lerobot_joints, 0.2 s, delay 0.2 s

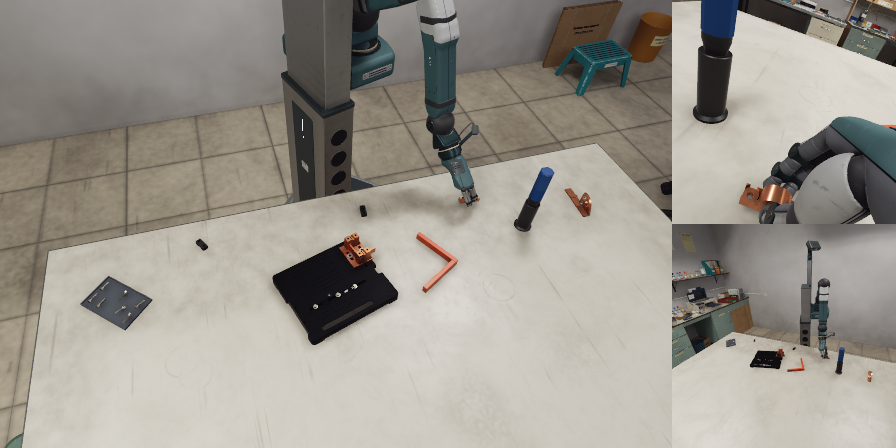R joints 91 49 116 -26 35, 78 -552 34, 34 -17 -92, -48 -88 -1, 10, tips 14 35 125, 25 58 126, 7 60 126. Torso joints 636. Base. Camera -775 -1146 1047, 35 54 -76, 84 -54 0
{"j1.pos": 91.4, "j2.pos": 48.8, "j3.pos": 115.9, "j4.pos": -26.4, "j5.pos": 34.9, "grip.pos": 10, "thumb_x.pos": 14.5, "thumb_y.pos": 34.5, "thumb_z.pos": 124.5, "index_x.pos": 24.7, "index_y.pos": 57.8, "index_z.pos": 125.8, "middle_x.pos": 6.9, "middle_y.pos": 60.5, "middle_z.pos": 125.8, "t1.pos": 635.9, "forward.pos": 0.0, "left.pos": 0.0, "turn_left.pos": 0.0}

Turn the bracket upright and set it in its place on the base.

{"j1.pos": 91.3, "j2.pos": 44.3, "j3.pos": 117.5, "j4.pos": -23.5, "j5.pos": 35.0, "grip.pos": 0, "thumb_x.pos": 16.8, "thumb_y.pos": 47.2, "thumb_z.pos": 120.4, "index_x.pos": 22.7, "index_y.pos": 50.0, "index_z.pos": 123.4, "middle_x.pos": 6.3, "middle_y.pos": 54.2, "middle_z.pos": 123.3, "t1.pos": 635.9, "forward.pos": 0.0, "left.pos": 0.0, "turn_left.pos": 0.0}
